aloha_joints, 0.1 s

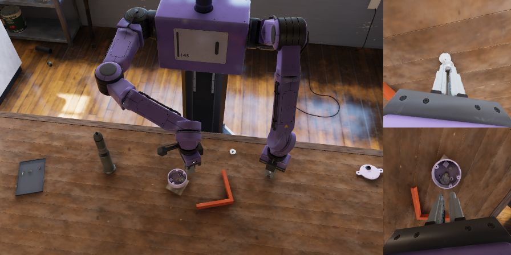R joints 87 12 87 77 -60 -104 -23, 529 13 858, 0 1 -100, -86 -50 -1, 15. L joints 134 5 -7 109 11 -29 -26, 463 306 783, 0 0 -100, 36 93 0, 10. Torso joints 690. Base. Camera 1179 113 1923, -61 -9 -79, -14 99 0
[2.331, 0.088, -0.119, 1.898, 0.193, -0.501, -0.453, 0.11, 1.520, 0.207, 1.523, 1.336, -1.039, -1.808, -0.404, 0.16, 0.690, 0.000, 0.000, 0.000]

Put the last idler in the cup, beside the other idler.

[2.332, 0.088, -0.119, 1.897, 0.194, -0.503, -0.452, 0.09, 1.521, 0.212, 1.523, 1.343, -1.038, -1.808, -0.401, 0.16, 0.690, 0.000, 0.000, 0.000]
